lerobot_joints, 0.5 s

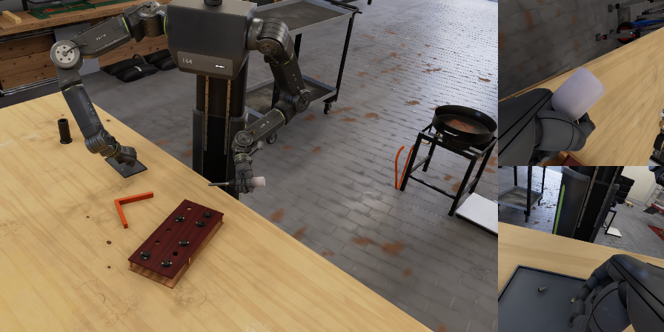R joints 66 50 -125 93 -64 57 84, 247 -259 783, -30 -23 -93, -61 79 0, 0, tips 15 33 90, 16 44 91, 6 37 59, -8 35 52, -18 34 48. L joints -31 21 -26 114 -63 -49 -124, 361 218 857, 99 3 11, -9 -43 90, 0, tips 29 -55 85, 17 -31 59, 5 -29 59, -8 -25 55, -18 -25 53. Torso joints 817. Base. Camera 1541 431 1787, -81 -14 -57, -22 97 8
{"right_j1.pos": 65.9, "right_j2.pos": 50.2, "right_j3.pos": -125.1, "right_j4.pos": 92.9, "right_j5.pos": -64.5, "right_j6.pos": 57.0, "right_j7.pos": 83.7, "right_grip.pos": 0, "right_thumb_x.pos": 15.2, "right_thumb_y.pos": 32.5, "right_thumb_z.pos": 89.5, "right_index_x.pos": 15.9, "right_index_y.pos": 43.9, "right_index_z.pos": 91.0, "right_middle_x.pos": 5.5, "right_middle_y.pos": 36.7, "right_middle_z.pos": 58.7, "right_ring_x.pos": -8.4, "right_ring_y.pos": 34.6, "right_ring_z.pos": 52.4, "right_little_x.pos": -18.0, "right_little_y.pos": 33.6, "right_little_z.pos": 47.6, "left_j1.pos": -31.1, "left_j2.pos": 20.6, "left_j3.pos": -25.8, "left_j4.pos": 113.6, "left_j5.pos": -63.1, "left_j6.pos": -48.8, "left_j7.pos": -124.4, "left_grip.pos": 0, "left_thumb_x.pos": 28.8, "left_thumb_y.pos": -55.0, "left_thumb_z.pos": 85.4, "left_index_x.pos": 16.5, "left_index_y.pos": -30.6, "left_index_z.pos": 58.5, "left_middle_x.pos": 4.7, "left_middle_y.pos": -29.1, "left_middle_z.pos": 58.5, "left_ring_x.pos": -7.9, "left_ring_y.pos": -25.4, "left_ring_z.pos": 55.3, "left_little_x.pos": -17.9, "left_little_y.pos": -24.8, "left_little_z.pos": 53.1, "t1.pos": 817.5, "forward.pos": 0.0, "left.pos": 0.0, "turn_left.pos": 0.0}

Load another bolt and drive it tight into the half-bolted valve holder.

{"right_j1.pos": 61.6, "right_j2.pos": 52.8, "right_j3.pos": -119.2, "right_j4.pos": 96.5, "right_j5.pos": -58.3, "right_j6.pos": 47.5, "right_j7.pos": 82.0, "right_grip.pos": 0, "right_thumb_x.pos": 15.2, "right_thumb_y.pos": 33.3, "right_thumb_z.pos": 89.2, "right_index_x.pos": 15.9, "right_index_y.pos": 43.3, "right_index_z.pos": 90.8, "right_middle_x.pos": 5.5, "right_middle_y.pos": 36.7, "right_middle_z.pos": 58.6, "right_ring_x.pos": -8.4, "right_ring_y.pos": 34.7, "right_ring_z.pos": 52.3, "right_little_x.pos": -18.0, "right_little_y.pos": 33.6, "right_little_z.pos": 46.6, "left_j1.pos": -30.1, "left_j2.pos": 18.9, "left_j3.pos": -26.8, "left_j4.pos": 110.6, "left_j5.pos": -65.2, "left_j6.pos": -48.4, "left_j7.pos": -122.8, "left_grip.pos": 0, "left_thumb_x.pos": 26.9, "left_thumb_y.pos": -60.0, "left_thumb_z.pos": 83.2, "left_index_x.pos": 18.1, "left_index_y.pos": -39.5, "left_index_z.pos": 46.5, "left_middle_x.pos": 4.6, "left_middle_y.pos": -38.0, "left_middle_z.pos": 49.4, "left_ring_x.pos": -9.3, "left_ring_y.pos": -34.5, "left_ring_z.pos": 44.3, "left_little_x.pos": -17.4, "left_little_y.pos": -33.2, "left_little_z.pos": 37.6, "t1.pos": 817.6, "forward.pos": 0.1, "left.pos": -0.1, "turn_left.pos": 0.0}
